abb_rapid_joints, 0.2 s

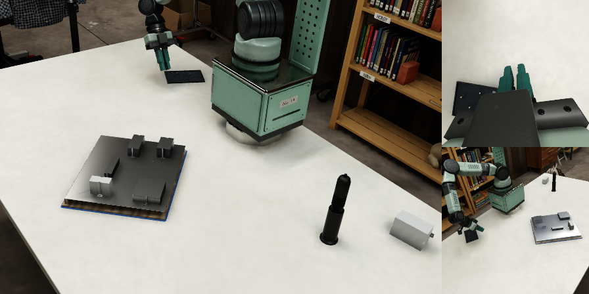R joints 110 66 42 99 -29 64 -138, 100 -396 855, 9 56 -83, 99 -14 1, 10. Camera 1040 1032 1687, -54 -62 -57, -78 62 7
MoveAbsJ [110.0,65.8,42.1,98.6,-28.5,63.8,-137.6], vmax, fine, tool0;
g_MoveTo 10.1;

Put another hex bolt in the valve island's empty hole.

MoveAbsJ [114.6,71.1,40.5,89.0,-24.4,74.9,-143.3], vmax, fine, tool0;
